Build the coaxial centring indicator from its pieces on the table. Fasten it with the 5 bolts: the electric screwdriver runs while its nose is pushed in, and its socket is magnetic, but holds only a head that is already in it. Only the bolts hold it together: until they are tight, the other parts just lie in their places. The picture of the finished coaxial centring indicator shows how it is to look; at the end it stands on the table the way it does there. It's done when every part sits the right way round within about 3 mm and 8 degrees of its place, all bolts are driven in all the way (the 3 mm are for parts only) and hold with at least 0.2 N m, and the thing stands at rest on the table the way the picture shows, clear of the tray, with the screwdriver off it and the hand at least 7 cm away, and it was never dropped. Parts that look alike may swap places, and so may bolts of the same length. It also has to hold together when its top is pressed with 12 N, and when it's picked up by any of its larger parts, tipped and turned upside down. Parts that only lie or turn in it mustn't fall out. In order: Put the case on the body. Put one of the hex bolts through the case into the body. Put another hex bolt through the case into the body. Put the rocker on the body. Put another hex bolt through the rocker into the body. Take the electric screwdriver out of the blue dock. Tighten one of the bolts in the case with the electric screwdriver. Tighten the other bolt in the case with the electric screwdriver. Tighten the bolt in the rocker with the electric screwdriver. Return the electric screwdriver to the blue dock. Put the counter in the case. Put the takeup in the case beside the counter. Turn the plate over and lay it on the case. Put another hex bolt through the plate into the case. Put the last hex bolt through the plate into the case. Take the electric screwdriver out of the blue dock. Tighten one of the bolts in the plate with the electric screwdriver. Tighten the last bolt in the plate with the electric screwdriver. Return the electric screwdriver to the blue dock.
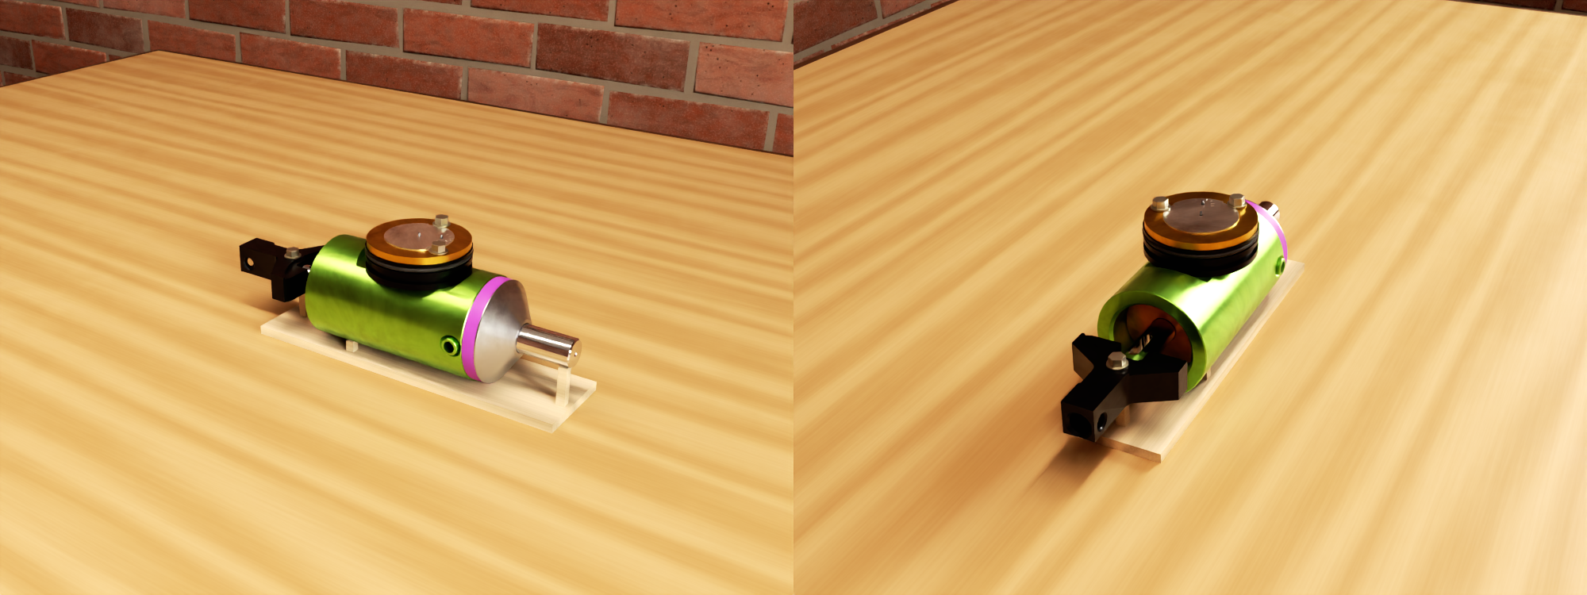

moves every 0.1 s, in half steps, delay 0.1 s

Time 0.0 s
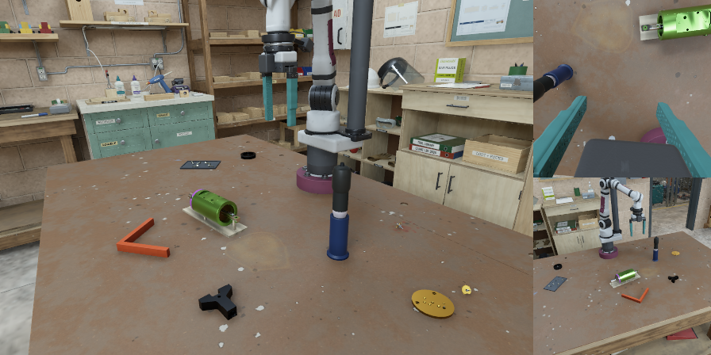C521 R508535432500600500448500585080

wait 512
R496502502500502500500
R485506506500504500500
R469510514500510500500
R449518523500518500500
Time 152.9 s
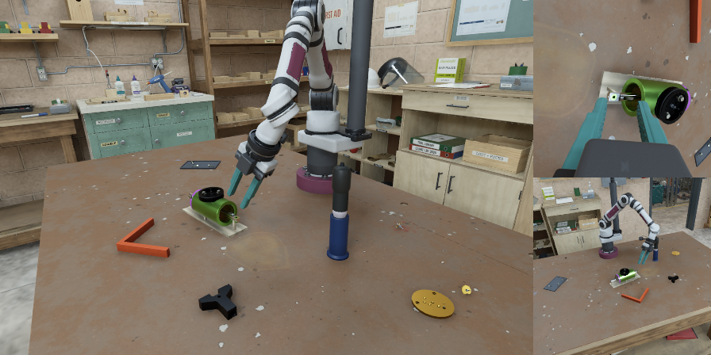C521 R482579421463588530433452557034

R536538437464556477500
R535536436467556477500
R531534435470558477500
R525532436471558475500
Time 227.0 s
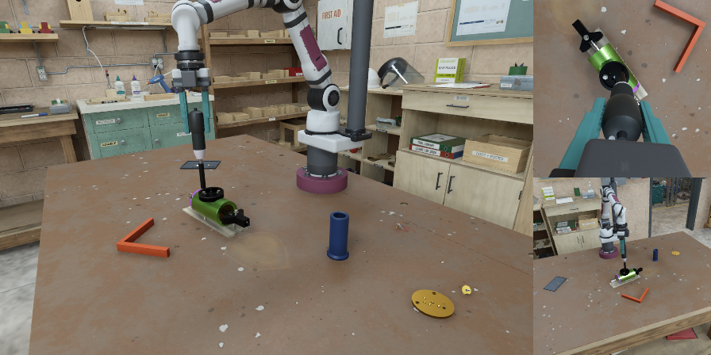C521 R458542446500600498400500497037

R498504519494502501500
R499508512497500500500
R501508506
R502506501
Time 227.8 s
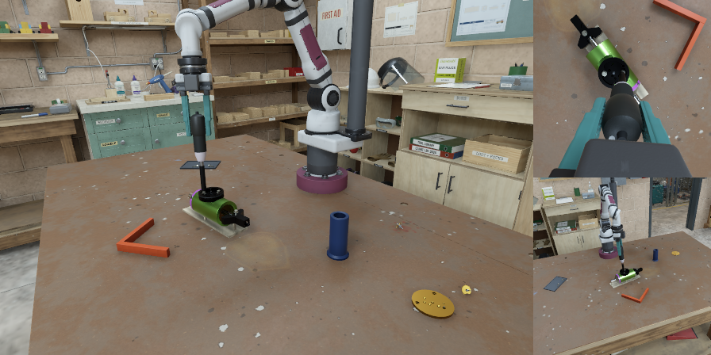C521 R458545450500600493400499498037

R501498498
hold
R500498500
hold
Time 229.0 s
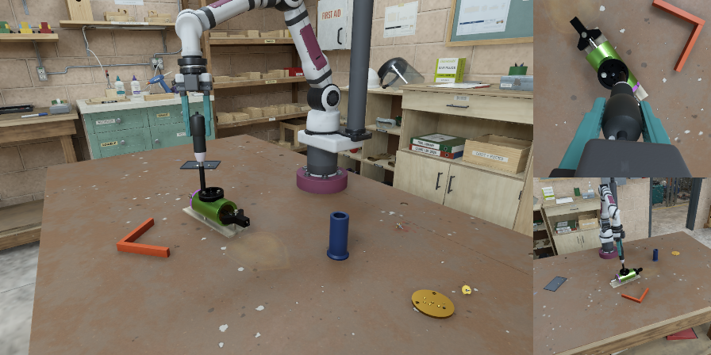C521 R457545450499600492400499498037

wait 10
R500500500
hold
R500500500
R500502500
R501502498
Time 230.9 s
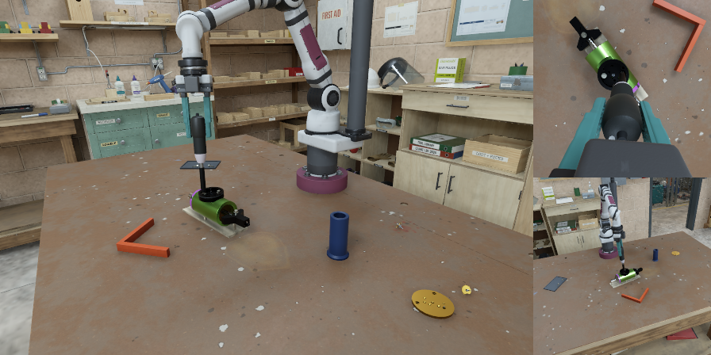C521 R458546450499600492400499498037

hold
hold
hold
hold
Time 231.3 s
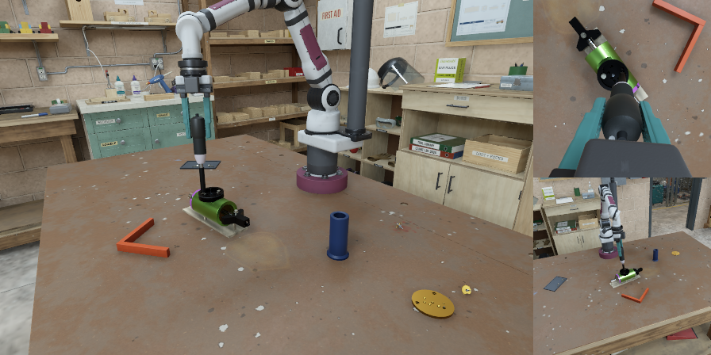C521 R457546450499600492400499498037

hold
hold
hold
hold
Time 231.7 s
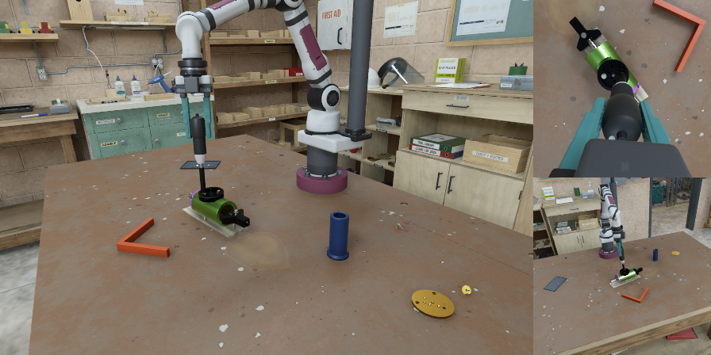C521 R458546450499600492400499498037

hold
hold
hold
hold
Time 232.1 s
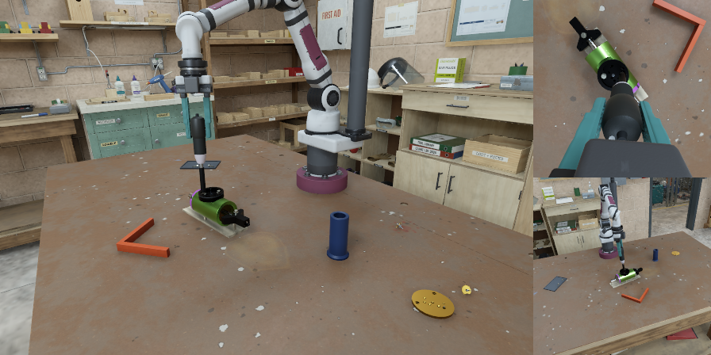C521 R458546450499600492400499498037

hold
hold
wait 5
R500502500
R500496500
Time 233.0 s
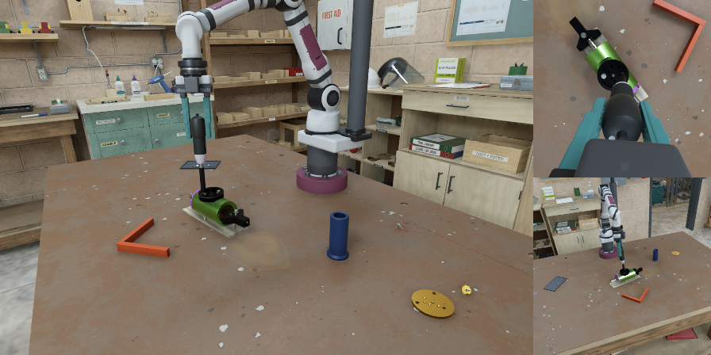C521 R457546450499600492400499498037

R500490500
R502482501
R502476501
R500474503
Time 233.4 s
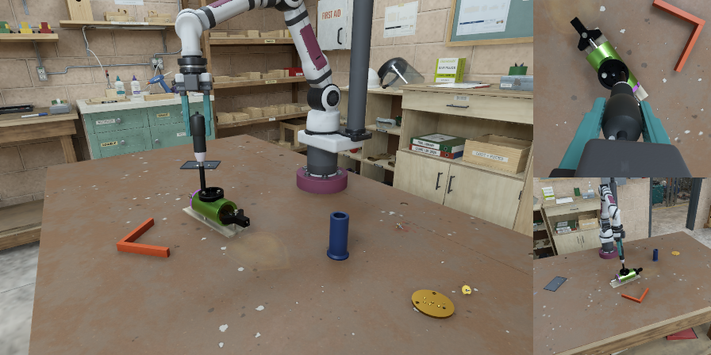C521 R458544450500600492400499498037

R500472503
R499474502
R498476496503500500500
R499482489504500501500
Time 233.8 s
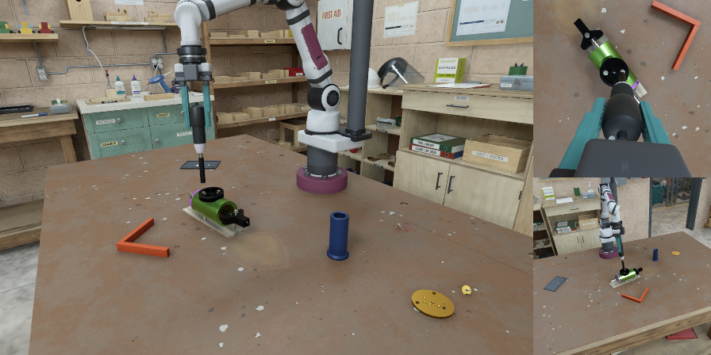C521 R458538450499600492400499498037

R499490482506500499500
R499498479507500498500
R500500477508500499500
R499500482507500501500
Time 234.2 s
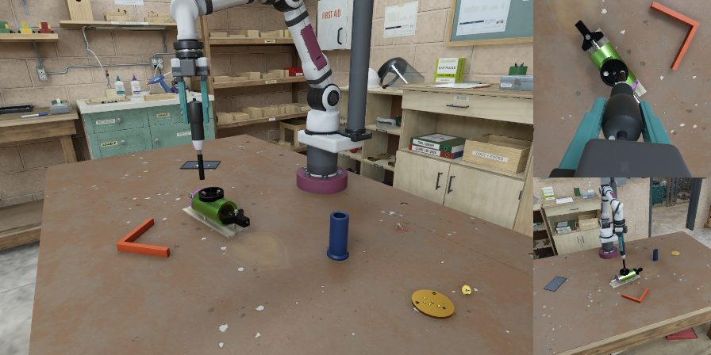C521 R457536447500600497400500498037

R498500486504498501500
hold
hold
hold
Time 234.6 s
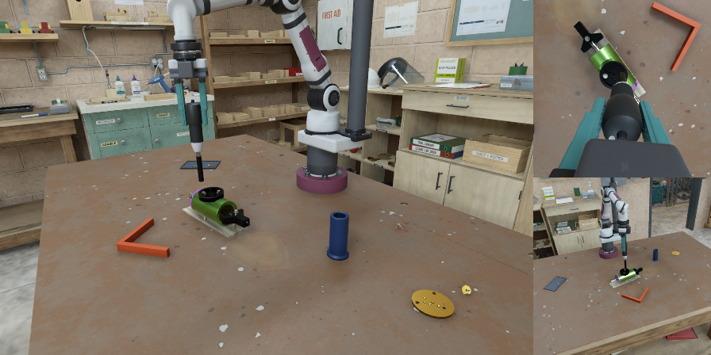C521 R457537444500600501400500497037

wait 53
R500502500
R500506503
R501512506
R501518508
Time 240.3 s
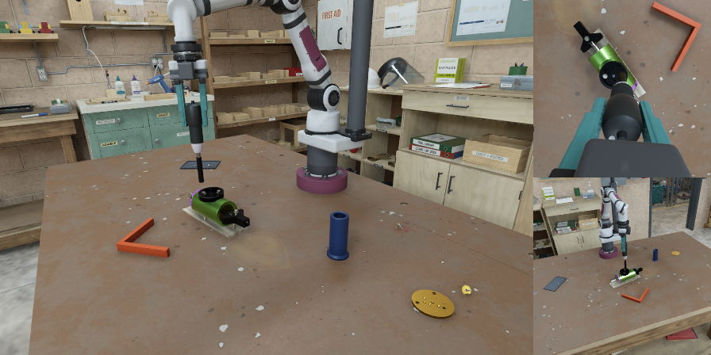C521 R457538444500600501400500497037

R501520508503502500500
R499518507
R499516504500500500500
R498512503
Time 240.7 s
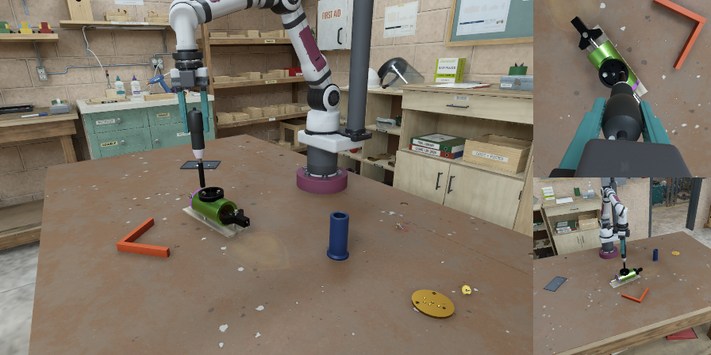C521 R457542446500600502400500498037

R499508502
R500504500
R500502500
hold
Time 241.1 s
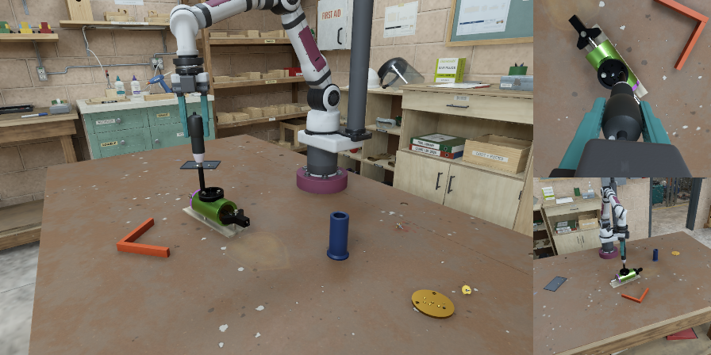C521 R457544446500600501400500497037

R502500501
hold
hold
hold
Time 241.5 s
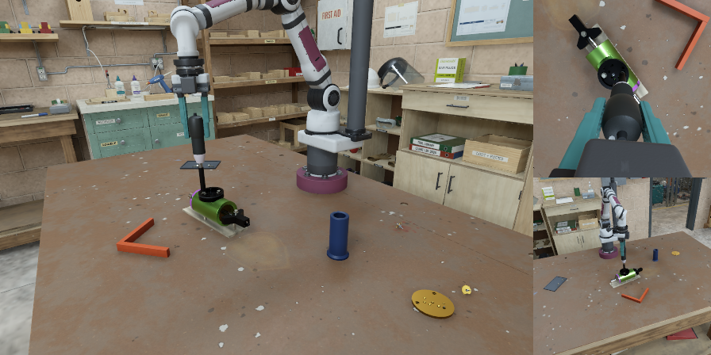C521 R457545446500600501400500497037

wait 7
R500500500
hold
R501502498
R500502500
R500504500
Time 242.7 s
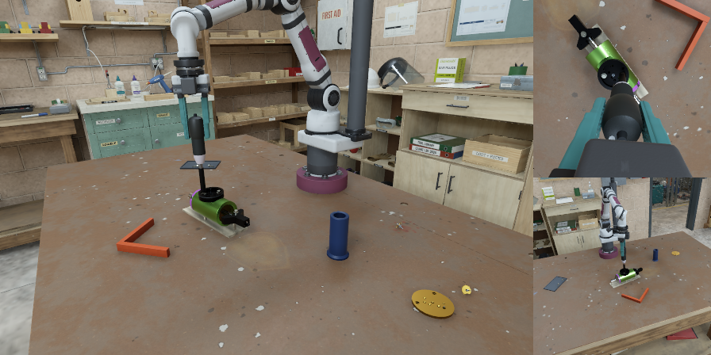C521 R457545446500600501400500497037

hold
R503506500
R502508501
hold
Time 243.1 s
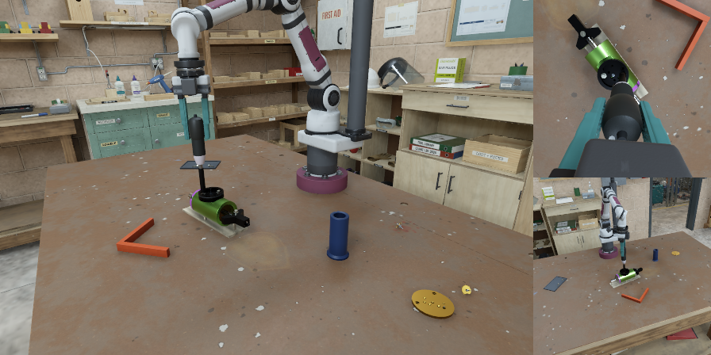C521 R457546446499600502400499497037

hold
hold
R501506498
hold
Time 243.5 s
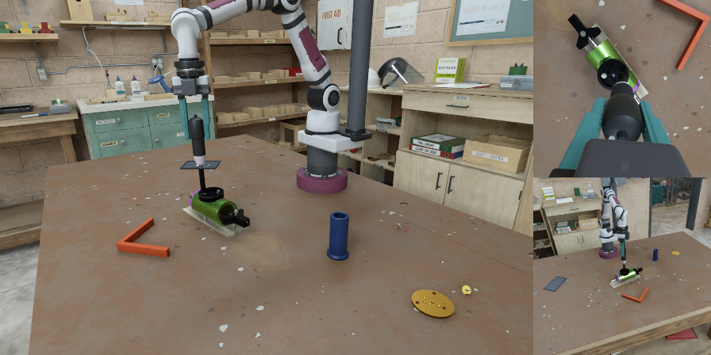C521 R457546446500600501400500497037

hold
hold
hold
hold
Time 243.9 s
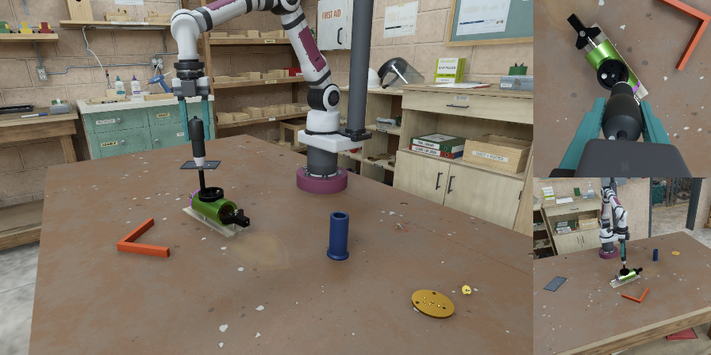C521 R457546446499600502400500497037

hold
hold
hold
hold
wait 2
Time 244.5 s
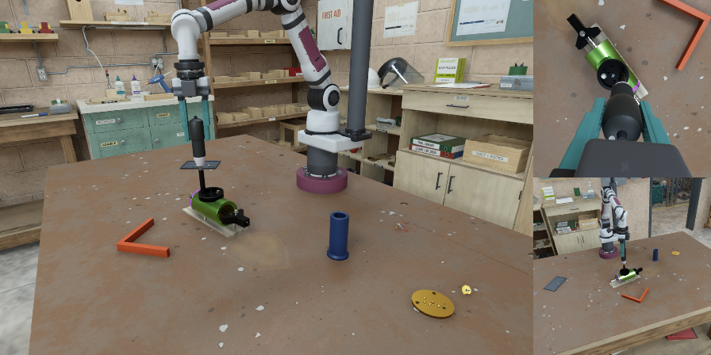C521 R457546446499600502400499497037

R500504500
R500506500
R502508501
R502508501
R500508500
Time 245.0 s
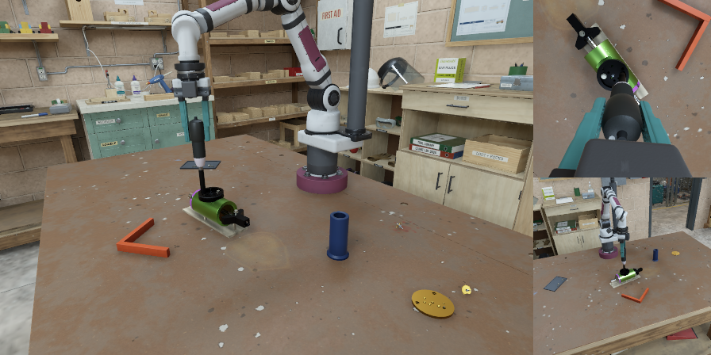C521 R457547446499600501400499497037

hold
R501508498
hold
R500508500
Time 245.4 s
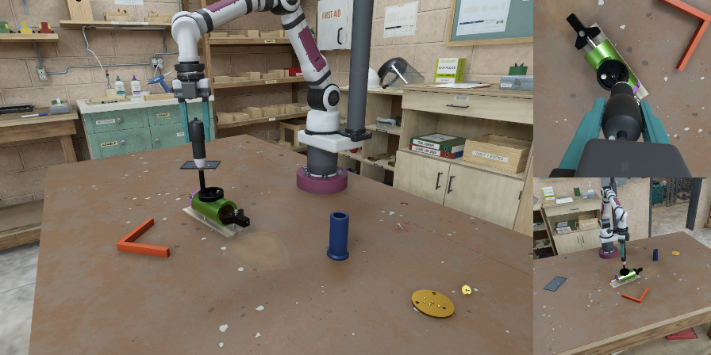C521 R457548446499600502400499497037

R500508500
hold
R501508498
hold
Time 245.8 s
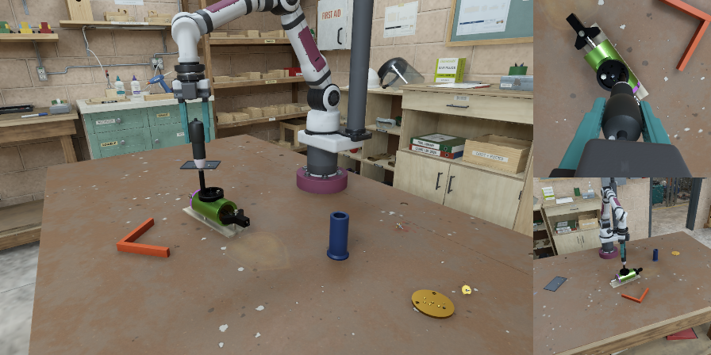C521 R457548446499600502400499497037

R502508501
R502510501
hold
hold
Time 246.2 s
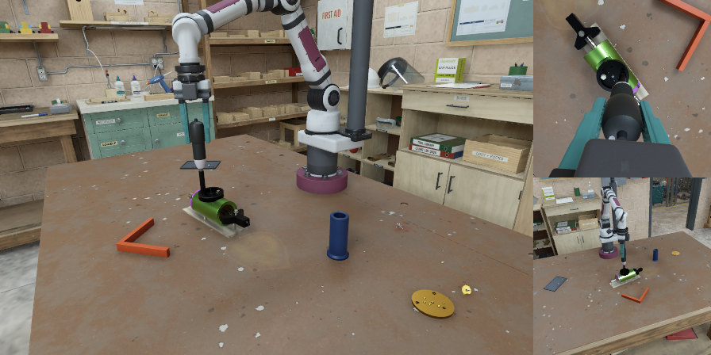C521 R457548446499600501400499497037

hold
hold
R501508498
R501510498
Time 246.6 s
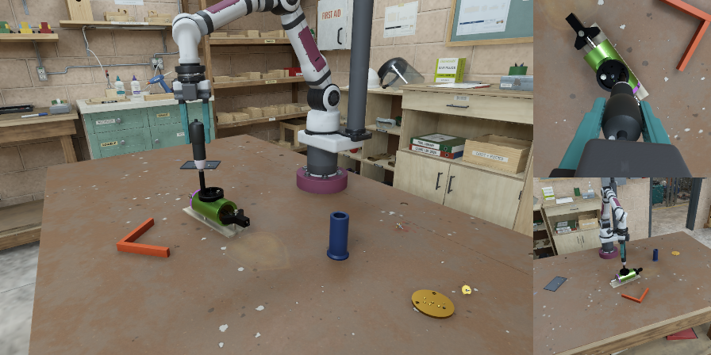C521 R457548446499600502400499497037

hold
hold
hold
hold
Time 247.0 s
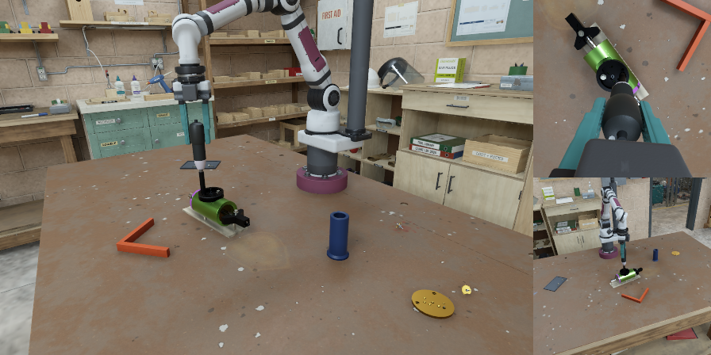C521 R457549446499600502400499497037

R500508500
R500510500
hold
hold
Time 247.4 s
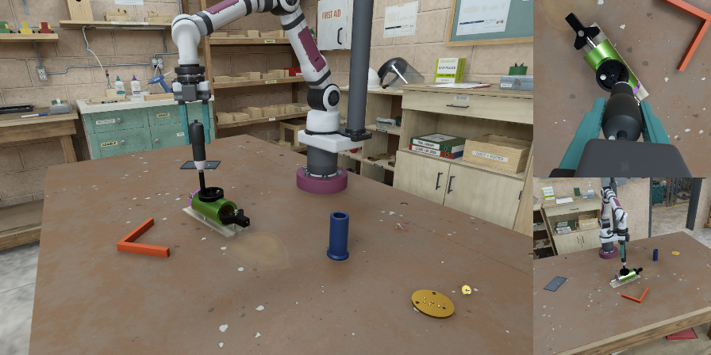C521 R457549446500600502400500497038

hold
hold
hold
R503510500
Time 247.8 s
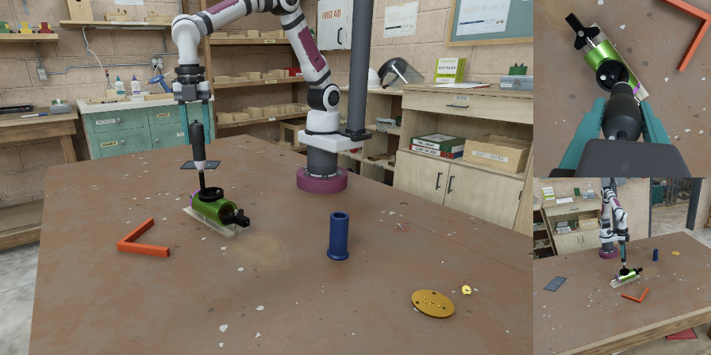C521 R457549446499600502400499497038

hold
hold
hold
hold
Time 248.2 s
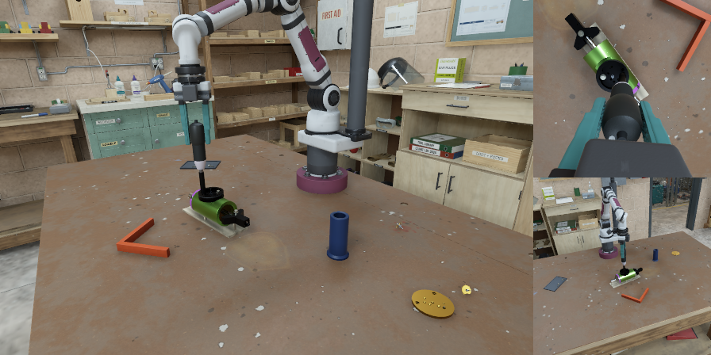C521 R457549446499600502400499497038

hold
R500512500
hold
hold
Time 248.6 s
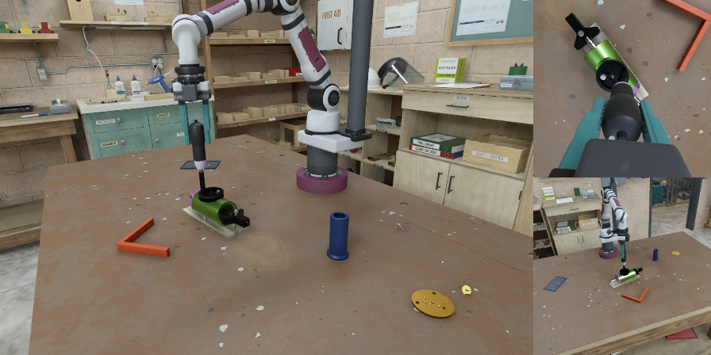C521 R457549446499600502400499497038

R503510500
hold
hold
hold
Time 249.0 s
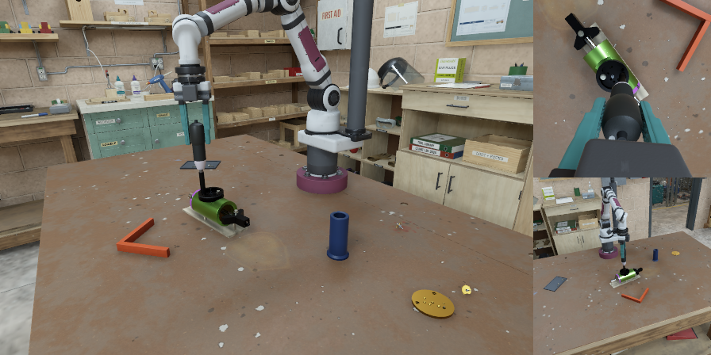C521 R457549446499600502400499497038

hold
R500512500
hold
hold
R503510500
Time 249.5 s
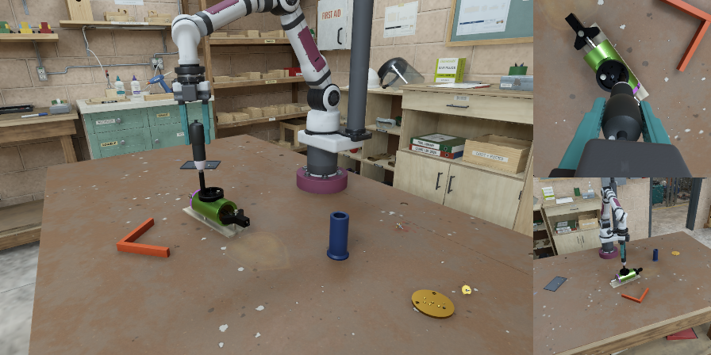C521 R457549446499600502400499497038

hold
hold
hold
hold
hold
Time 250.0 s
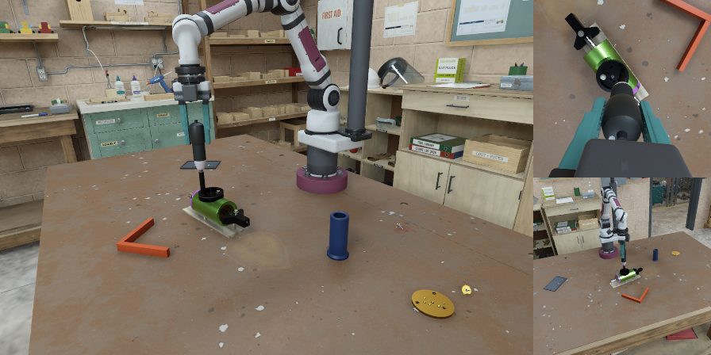C521 R457549446499600502400499497038

hold
hold
hold
hold
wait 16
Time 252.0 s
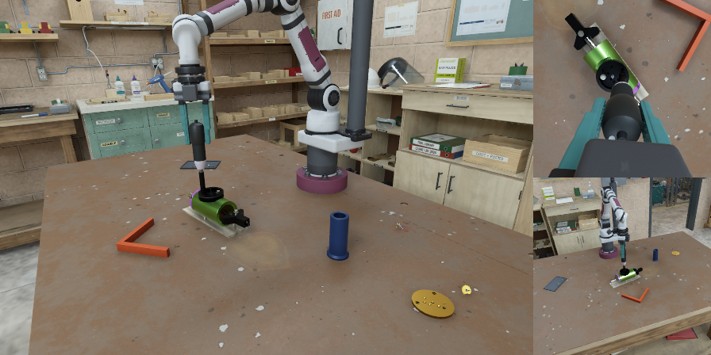C521 R457549446499600502400499497038

hold
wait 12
R500506500
R502498501
R502488501
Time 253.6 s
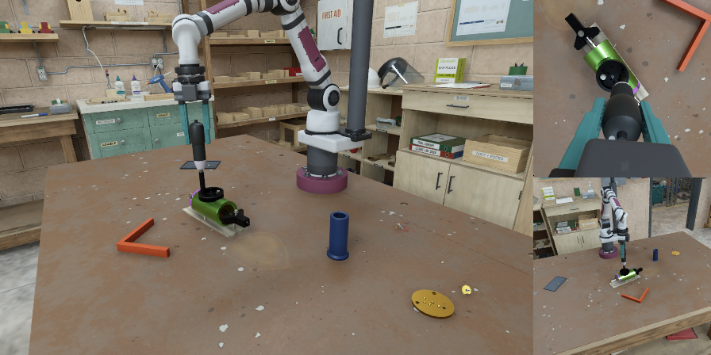C521 R457549446499600502400499497038

R502476501
R506466499501498498500
R516466500501494498500
R526476500498490499500
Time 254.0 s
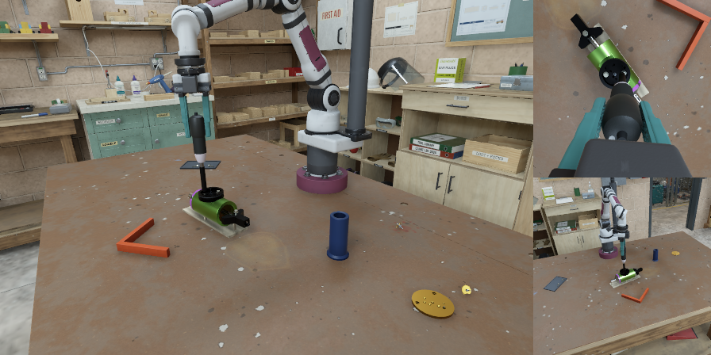C521 R458544446500600502400500496038

R534488499498488499500
R528496499500490500500
R514498501
hold
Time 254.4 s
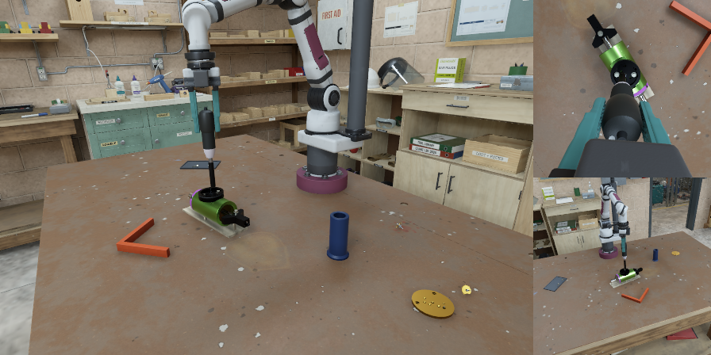C521 R464542446500600501401500489038

hold
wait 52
R504500501
R512504504
R512508504
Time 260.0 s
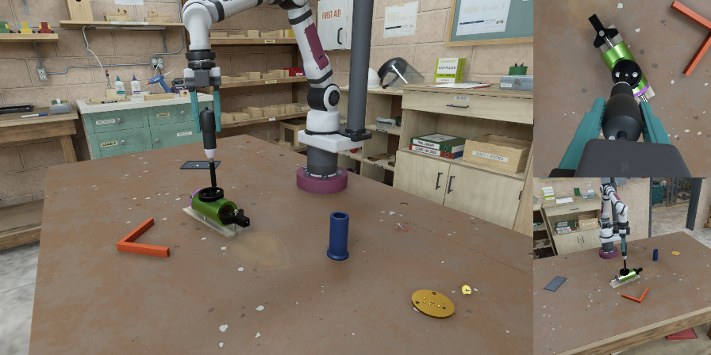C521 R465542446500600501401500489038

R509512505
R505510504
R502506501
R500504500
